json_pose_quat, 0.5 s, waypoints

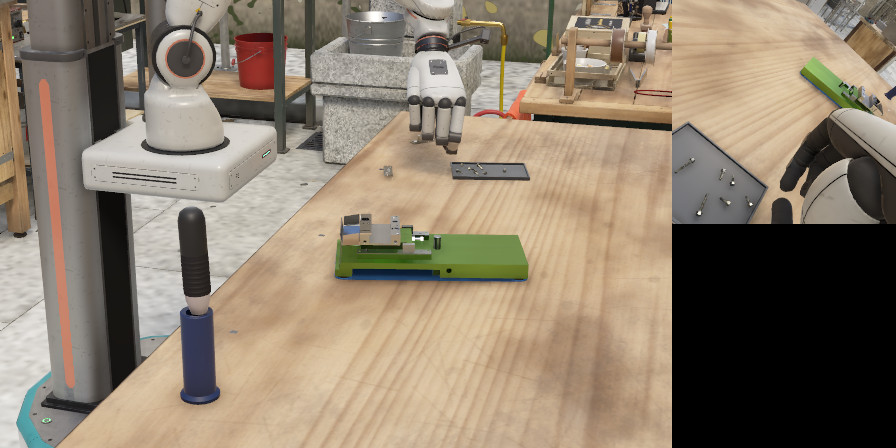R 549 135 806, 1 0 -100, 35 -94 0, 0, tips 25 50 154, 26 83 157, 9 61 105, -14 57 93, -30 55 84. Base. Camera 951 -1918 1415, -27 90 -34, 96 29 0
{"arm": {"position": [0.549, 0.135, 0.806], "rotation": [0.001, 0.984, 0.178, 0.006], "gripper": 0.000, "thumb": [0.025, 0.050, 0.154], "index": [0.026, 0.083, 0.157], "middle": [0.009, 0.061, 0.105], "ring": [-0.014, 0.057, 0.093], "little": [-0.030, 0.055, 0.084]}, "base": [0.000, 0.000, 0.000]}

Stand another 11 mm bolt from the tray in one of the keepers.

{"arm": {"position": [0.551, 0.134, 0.802], "rotation": [0.000, 0.989, 0.145, -0.001], "thumb": [0.024, 0.051, 0.155], "index": [0.026, 0.083, 0.156], "little": [-0.030, 0.056, 0.084]}, "base": [0.000, 0.001, 0.000]}
